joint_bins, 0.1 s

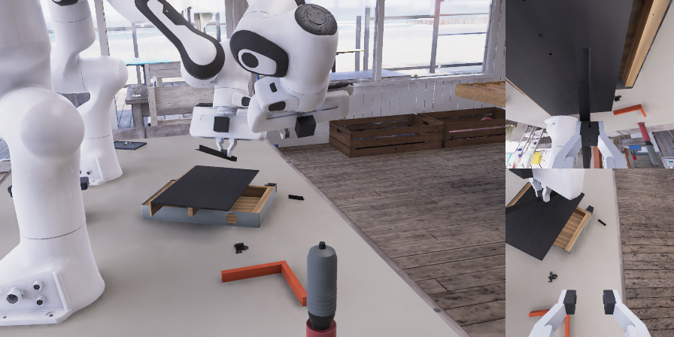R joints 26 -5 -28 139 47 53 -125, 539 -286 259, 7 62 -78, 100 0 8, 31. L joints 95 24 -52 126 59 50 -121, 424 -56 162, -21 -34 -92, 84 -54 1, 0. Camera 260 -1189 486, 19 93 -31, 98 -21 -4

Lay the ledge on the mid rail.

125 128 132 129 100 121 155 98 150 128 117 137 109 119 156 1
